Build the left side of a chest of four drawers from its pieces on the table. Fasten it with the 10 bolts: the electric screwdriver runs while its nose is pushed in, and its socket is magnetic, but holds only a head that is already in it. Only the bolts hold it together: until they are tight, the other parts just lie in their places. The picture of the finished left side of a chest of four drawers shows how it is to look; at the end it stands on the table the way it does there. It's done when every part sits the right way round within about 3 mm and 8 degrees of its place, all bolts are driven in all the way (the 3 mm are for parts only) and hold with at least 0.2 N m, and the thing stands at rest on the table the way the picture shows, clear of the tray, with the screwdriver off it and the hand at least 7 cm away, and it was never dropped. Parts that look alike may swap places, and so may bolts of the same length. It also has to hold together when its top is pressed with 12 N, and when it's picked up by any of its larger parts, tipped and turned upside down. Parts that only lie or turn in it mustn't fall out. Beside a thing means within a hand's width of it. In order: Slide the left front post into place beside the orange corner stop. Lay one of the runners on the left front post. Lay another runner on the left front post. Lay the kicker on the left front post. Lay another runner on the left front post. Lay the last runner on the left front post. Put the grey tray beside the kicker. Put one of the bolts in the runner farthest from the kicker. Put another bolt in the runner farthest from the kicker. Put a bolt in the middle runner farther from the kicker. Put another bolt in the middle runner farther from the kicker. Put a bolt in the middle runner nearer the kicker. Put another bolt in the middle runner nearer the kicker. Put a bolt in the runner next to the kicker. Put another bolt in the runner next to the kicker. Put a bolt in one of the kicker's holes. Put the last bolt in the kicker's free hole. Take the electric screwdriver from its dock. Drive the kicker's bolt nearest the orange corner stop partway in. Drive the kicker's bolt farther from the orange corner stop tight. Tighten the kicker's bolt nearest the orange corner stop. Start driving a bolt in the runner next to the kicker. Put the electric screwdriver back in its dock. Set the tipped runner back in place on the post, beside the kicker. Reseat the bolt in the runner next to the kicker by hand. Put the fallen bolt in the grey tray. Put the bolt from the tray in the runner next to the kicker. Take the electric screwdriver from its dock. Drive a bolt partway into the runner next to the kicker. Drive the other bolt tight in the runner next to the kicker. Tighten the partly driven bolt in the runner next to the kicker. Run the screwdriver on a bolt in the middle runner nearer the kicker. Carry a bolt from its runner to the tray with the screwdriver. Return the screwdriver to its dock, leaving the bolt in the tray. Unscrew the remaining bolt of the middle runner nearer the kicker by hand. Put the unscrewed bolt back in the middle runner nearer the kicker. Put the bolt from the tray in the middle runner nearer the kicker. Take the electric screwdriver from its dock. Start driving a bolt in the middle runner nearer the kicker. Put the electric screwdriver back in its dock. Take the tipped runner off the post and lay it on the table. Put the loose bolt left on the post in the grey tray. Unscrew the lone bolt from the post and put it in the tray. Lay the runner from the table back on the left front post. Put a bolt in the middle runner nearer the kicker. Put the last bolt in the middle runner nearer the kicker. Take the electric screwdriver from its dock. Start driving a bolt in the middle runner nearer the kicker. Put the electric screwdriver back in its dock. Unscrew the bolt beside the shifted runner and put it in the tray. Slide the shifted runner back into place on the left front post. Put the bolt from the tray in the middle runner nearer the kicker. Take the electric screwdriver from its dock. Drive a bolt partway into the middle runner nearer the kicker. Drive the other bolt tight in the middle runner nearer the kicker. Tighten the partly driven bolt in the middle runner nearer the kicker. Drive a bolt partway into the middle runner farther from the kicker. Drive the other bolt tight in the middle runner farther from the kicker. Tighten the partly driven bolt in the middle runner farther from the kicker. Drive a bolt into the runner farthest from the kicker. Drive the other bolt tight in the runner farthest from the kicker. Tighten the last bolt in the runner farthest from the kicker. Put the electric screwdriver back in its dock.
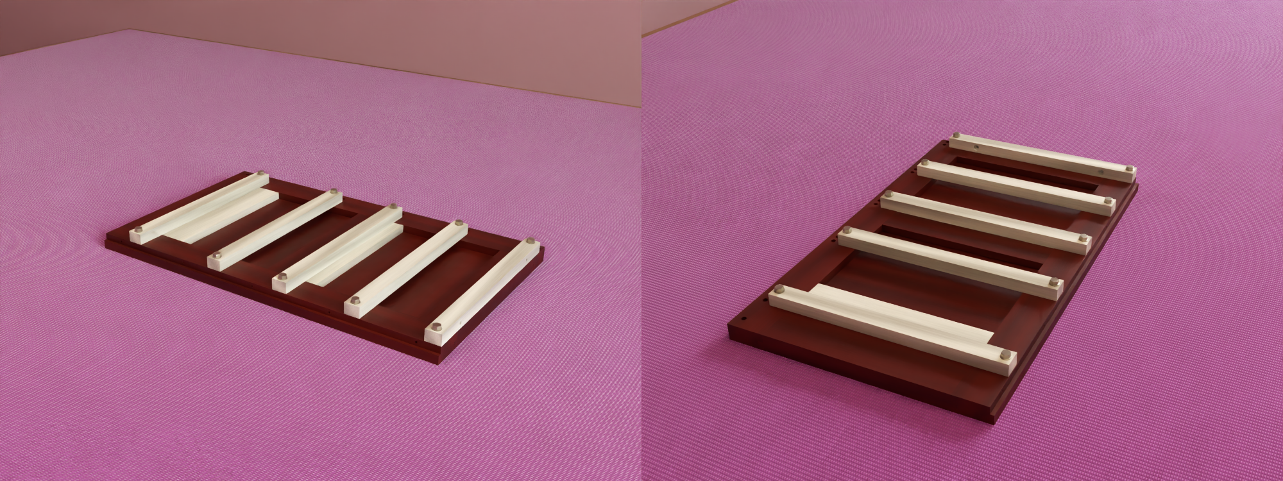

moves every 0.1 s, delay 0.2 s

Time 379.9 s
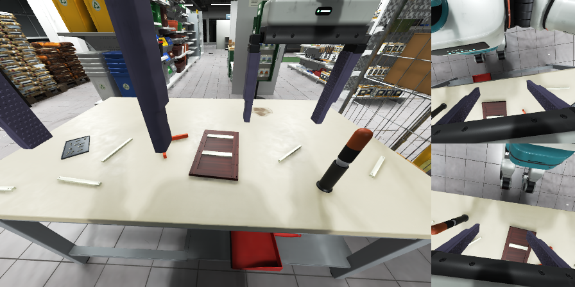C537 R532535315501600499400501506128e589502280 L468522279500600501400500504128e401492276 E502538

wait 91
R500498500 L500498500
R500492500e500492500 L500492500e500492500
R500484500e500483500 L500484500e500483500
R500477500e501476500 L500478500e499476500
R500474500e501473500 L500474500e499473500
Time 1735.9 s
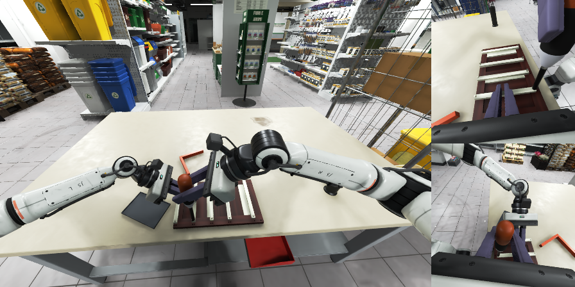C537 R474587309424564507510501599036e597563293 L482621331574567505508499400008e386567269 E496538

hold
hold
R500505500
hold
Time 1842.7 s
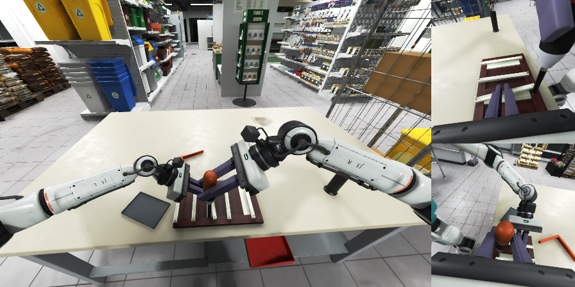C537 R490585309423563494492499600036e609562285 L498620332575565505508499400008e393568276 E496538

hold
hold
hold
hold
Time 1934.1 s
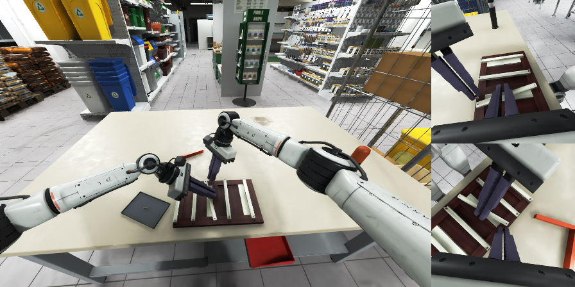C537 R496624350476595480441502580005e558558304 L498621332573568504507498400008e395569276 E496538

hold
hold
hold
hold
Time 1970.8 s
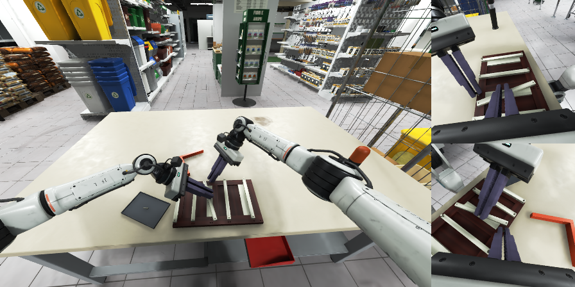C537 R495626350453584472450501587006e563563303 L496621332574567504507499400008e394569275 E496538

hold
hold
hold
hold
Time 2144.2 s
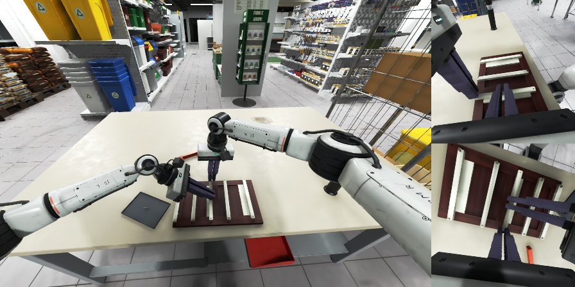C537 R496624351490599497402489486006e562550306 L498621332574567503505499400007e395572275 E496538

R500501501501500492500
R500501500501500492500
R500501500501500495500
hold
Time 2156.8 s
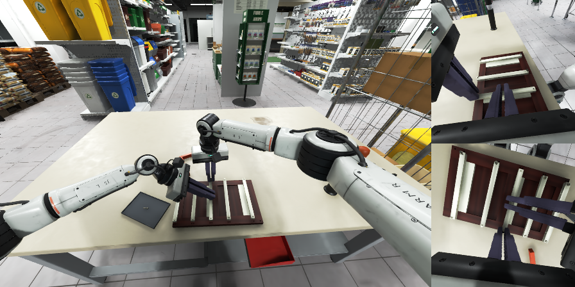C537 R496624351502600500401502486006e555548306 L498621331574567503505499400007e395572275 E496538

R498501500
hold
hold
hold
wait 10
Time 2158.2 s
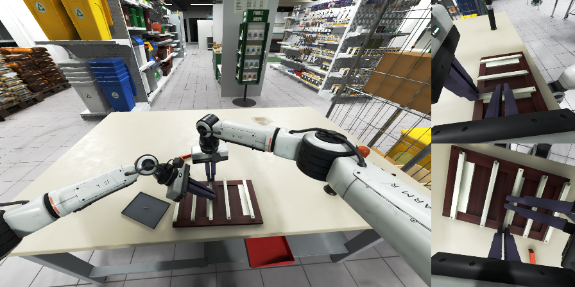C537 R495625351502600500401502486006e555548306 L497621332574567503505499400007e395572275 E496538

hold
hold
hold
hold
hold
hold
hold
hold
hold
hold
hold
hold
hold
hold
hold
hold
hold
hold
hold
R498501500
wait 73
R499501500499500501514
R499501500499500501507
hold
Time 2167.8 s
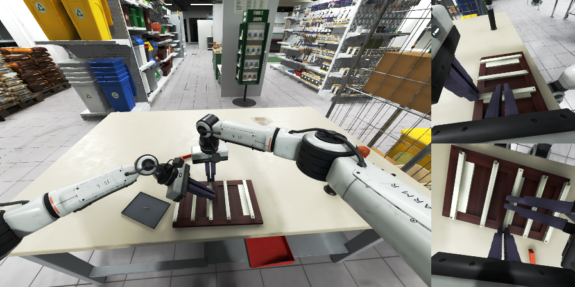C537 R495625351502600499401502486006e555548306 L497621331574567503505499400007e395572275 E496538

hold
hold
R501499501
R501497501
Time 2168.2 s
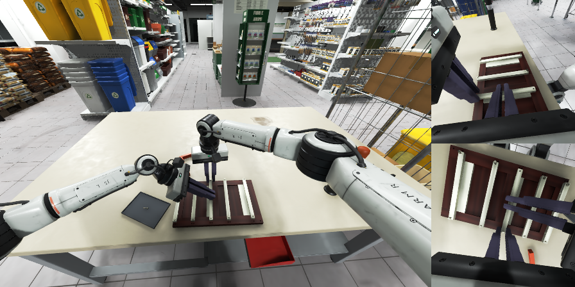C537 R495625351501600499401501486013e555549306 L498621331574567503505499400007e395572275 E496538

R500495501
R500494501
R500493500
R500491500
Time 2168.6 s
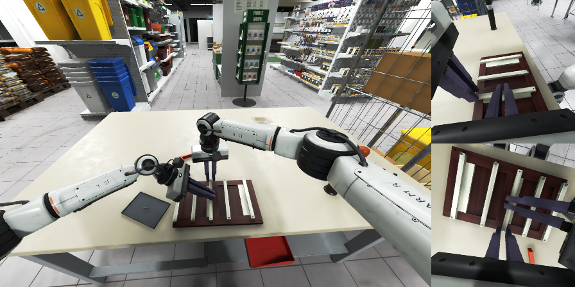C537 R495623351501600499401501486013e555548306 L498621331574567503505499400007e395572275 E496538

R500491500
R500491501
R500495501
hold
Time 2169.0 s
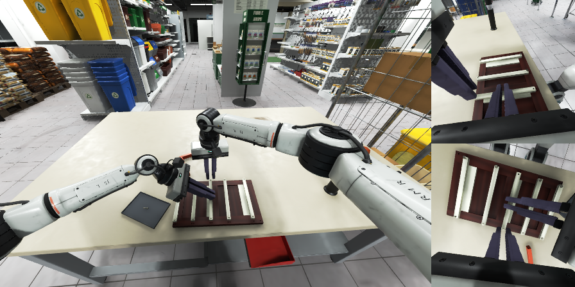C537 R495619351501600499401501486013e556546307 L498621331574567503505499400007e395572275 E496538

R500501500
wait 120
R500500500500500500496
R500500499500503501500
R500500498499506503500
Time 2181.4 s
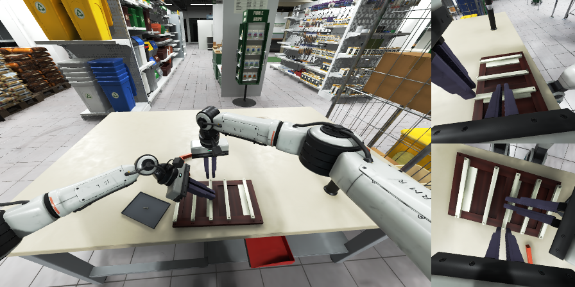C537 R495618351501600499401501486013e556545307 L498621331574567503505499400007e395572275 E496538

R500501496498510505505
R499501495498514507500
R499501494498516508500 L498502499500500503500
R499501493498517509500 L496494499500500504504
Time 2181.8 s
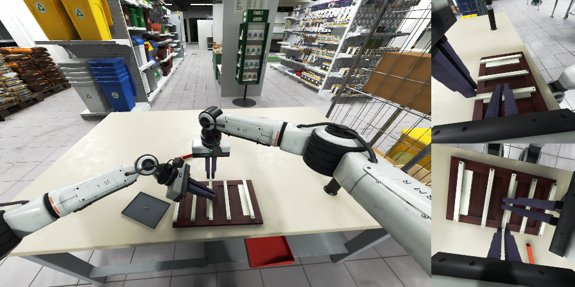C537 R495618349497600498400497494008e559546307 L498621331574567503505499400007e395572275 E496538

R499501493497517509500 L490490498501501508500
R499500493496517508500 L482491497502501513500
R499500493495517508500 L476497497502501517500
R499501492495516508500 L474500498502501518500
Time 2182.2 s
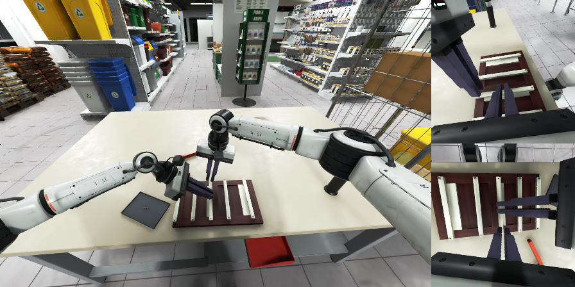C537 R495619346484599497403484520008e569549306 L496619331570571503505500400007e394568276 E496538

R500501493495516508500 L473501497502501519500
R499500493495516508500 L472501496503501520500
R499501493494516508500 L472500496502501520500
R500501493493516509500 L472500496502502519500
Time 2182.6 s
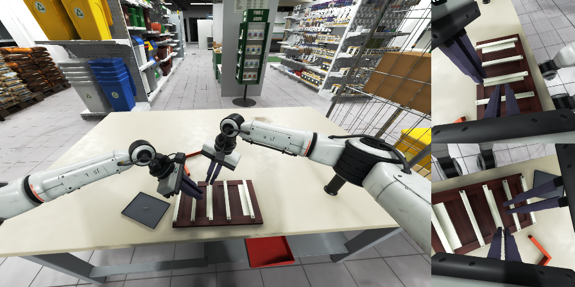C537 R495619343471596496414476545008e577552304 L485619329549587505503504400011e392559278 E496538

R500501493492516509500 L473501496502502519500
R499500493492515508500 L473501495501502520500
R499500493492515508500 L472500496501501520500
R499501493492515508500 L472500496501501519500
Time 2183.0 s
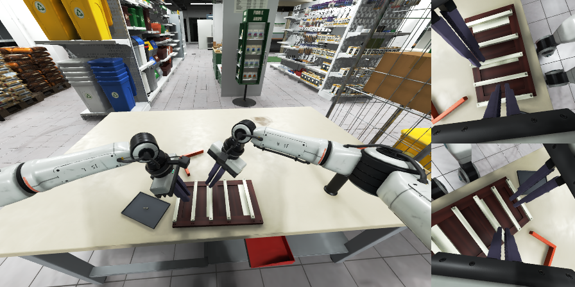C537 R494619340458591496431471567008e585556301 L474619327522597508499508400011e393552281 E496538

R500502493491514508500 L473500496500502519500
R499501493490514508500 L473500496500502520500
R499500493490514508500 L472500497500501520500
R500501493490514508500 L472499496500501520500
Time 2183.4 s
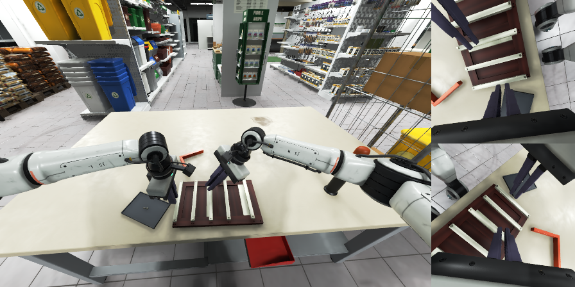C537 R494620336447584495452474583008e592560297 L462619325494599509494509401011e397547285 E496538

R500501493489513508500 L472498496500502519500
R500501493488513508500 L474498496500502519500e514492509
R500501493488513508500e512508489 L473498496499501520500e518486510
R500501493489512508500 L473497496499501520500e520482510
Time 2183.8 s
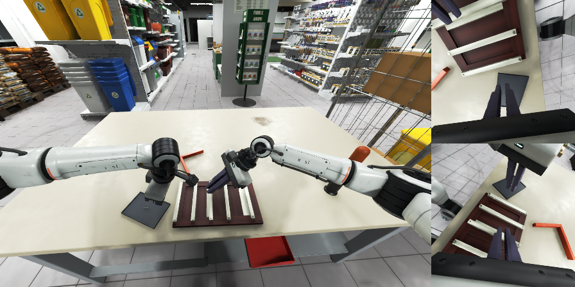C537 R494620333436577495473484595008e597564292 L450619324465593510489507401011e402544289 E496538

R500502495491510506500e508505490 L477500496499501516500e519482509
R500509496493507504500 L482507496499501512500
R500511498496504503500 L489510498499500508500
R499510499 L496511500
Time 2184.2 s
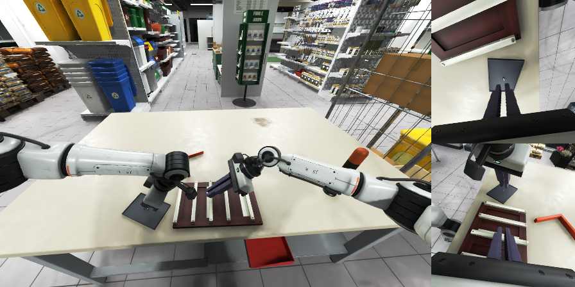C538 R494624329427568496492498600008e602571287 L440624321441580510487502401011e411541291 E496538

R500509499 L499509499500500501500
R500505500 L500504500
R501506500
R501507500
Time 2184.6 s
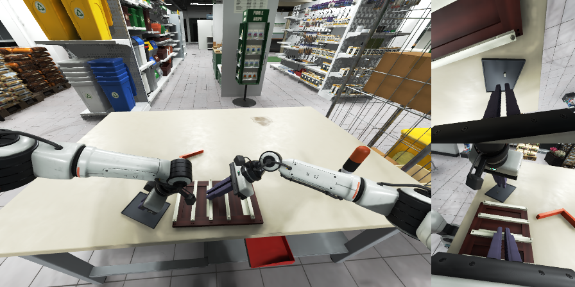C537 R493624330425566496496501600008e602570286 L436624322435576510486501401011e413540294 E496538

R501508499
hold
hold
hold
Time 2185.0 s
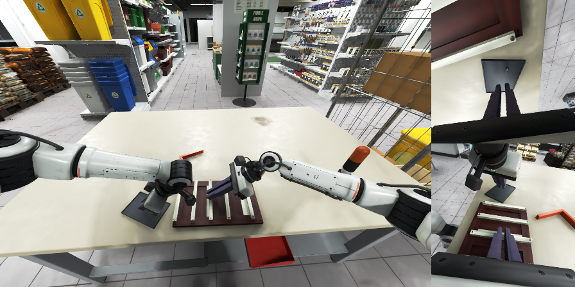C537 R493624330424565497496500600008e602571286 L436624322435576510486501401011e413540294 E496538

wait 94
L500498500
L500490500
L503483499500501500500e502481500
Re499500500 L512485493500506500500e509477503
L522492487500510500500
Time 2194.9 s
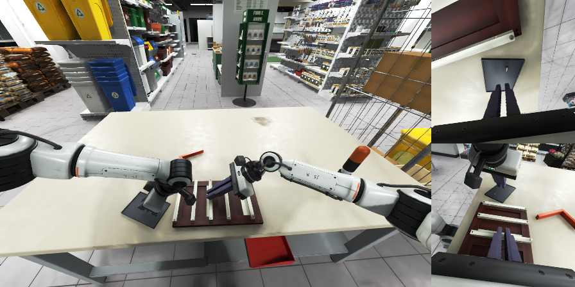C537 R493624330424565497496500600008e602571286 L436622322435576510486501401011e412539294 E496538

L523503487500510500500
L519513489499508500500
L510515495
L503514499500501500500
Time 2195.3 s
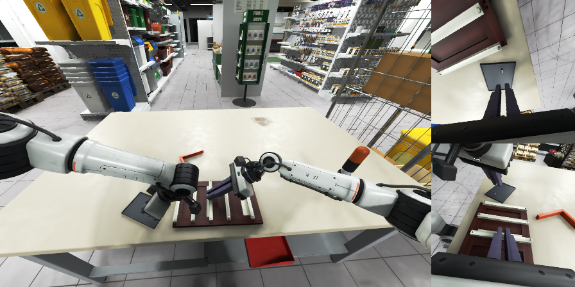C537 R493624330424565497496500600008e602571286 L444619317437576518474501403011e417534295 E496538

hold
hold
hold
L500501500
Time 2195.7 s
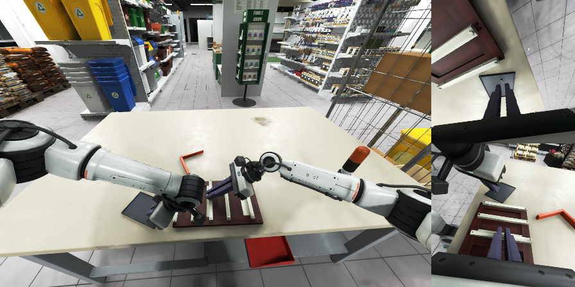C537 R493624330424565496496500600008e602571286 L446624315438575520471501404011e420537296 E496538

hold
hold
hold
hold
L500500501
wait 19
L499505501500499500500
L497510502500498500500
L498511502500498500500
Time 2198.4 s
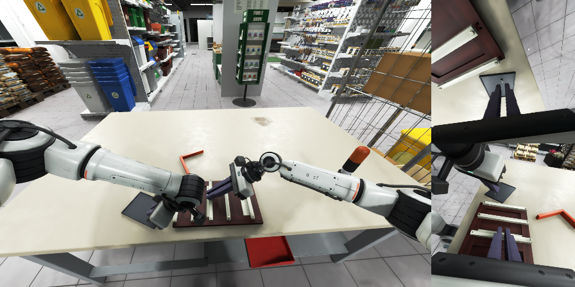C537 R493624330424565497496500600008e602571286 L446624315438576520471501404011e420537296 E496538

L499509501
L500506500
L500505500
L500505501
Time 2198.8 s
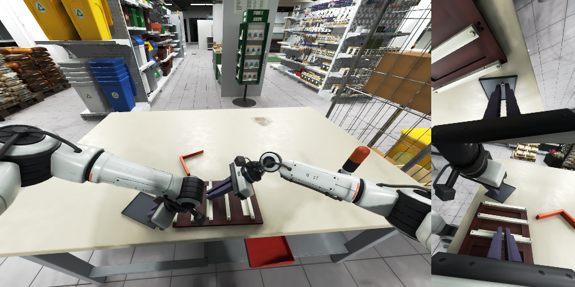C537 R493624330424565496496500600008e602571286 L446628316437576519473501404011e420539296 E496538

L500506501499500499489
hold
hold
hold
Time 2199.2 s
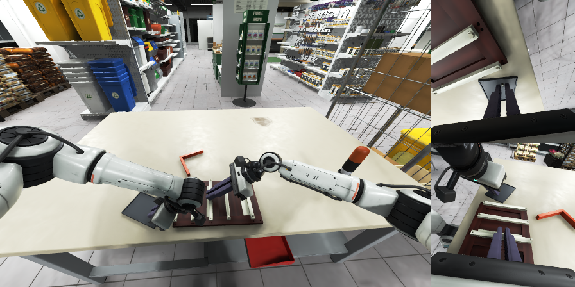C537 R493624330424565497496500600008e602571286 L445628316437575519473501404011e420540297 E496538

hold
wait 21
L500504499
L500496499
L500489500499501499500
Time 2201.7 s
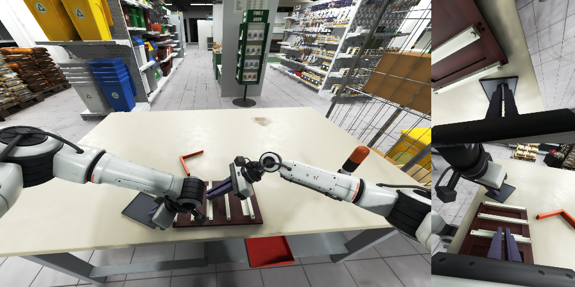C537 R493624330424565497496500600008e602571286 L446628316437575519473501404006e420540297 E496538

L498485506500504500500
L499490509500507500500
L499500507500505500500
L499507503500502501500
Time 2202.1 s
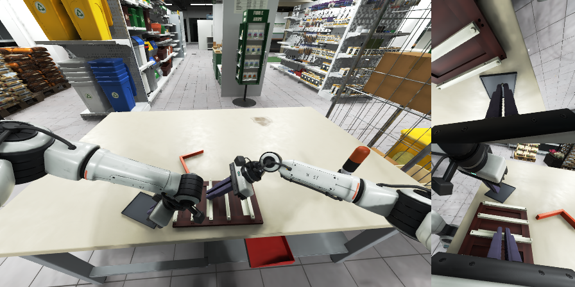C537 R493624330424565497496500600008e602571286 L446624317438576520470501405006e419537296 E496538

L500510501
L501510501
L500507501
L500504500
